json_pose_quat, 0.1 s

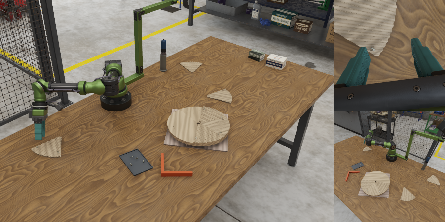R 41 -490 81, 28 -37 -88, 69 -56 46, 68. Camera 1272 -1065 1079, -53 63 -57, 76 65 2
{"arm": {"position": [0.041, -0.490, 0.081], "rotation": [0.235, 0.881, 0.407, 0.052], "gripper": 0.068}}

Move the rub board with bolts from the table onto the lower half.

{"arm": {"position": [0.045, -0.490, 0.083], "rotation": [0.209, 0.854, 0.476, 0.033]}}
